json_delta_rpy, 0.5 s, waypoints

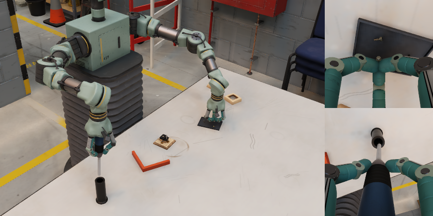R 543 -521 259, -3 -5 -100, -82 -58 5, 24, tips 0 -21 145, 16 10 144, -18 10 145. L 605 207 24, -8 11 -99, -43 -90 -7, 0, tips 0 7 133, 6 -4 133, -6 -3 134. Base. Camera 1404 -1256 1204, -51 65 -56, 78 62 2

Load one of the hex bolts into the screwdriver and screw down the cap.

{"right": {"position": {"x": -17.5, "y": 130.5, "z": 13.0}, "rotation": {"roll": 6.3, "pitch": 0.0, "yaw": -0.5}, "grip": 0.07, "thumb": {"thumb_x": -2.0, "thumb_y": 17.9, "thumb_z": -9.0}, "index": {"index_x": -19.0, "index_y": -10.1, "index_z": -11.0}, "middle": {"middle_x": 26.5, "middle_y": -16.5, "middle_z": -18.5}}, "left": {"position": {"x": -36.0, "y": -45.3, "z": 38.2}, "rotation": {"roll": -17.9, "pitch": 5.8, "yaw": 25.9}, "thumb": {"thumb_x": 0.0, "thumb_y": -5.0, "thumb_z": -3.6}, "index": {"index_x": -4.6, "index_y": 5.9, "index_z": -4.5}, "middle": {"middle_x": 6.3, "middle_y": 3.3, "middle_z": -4.6}}, "base": {"forward": 0.0, "left": 0.1, "turn_left": 0.0}}
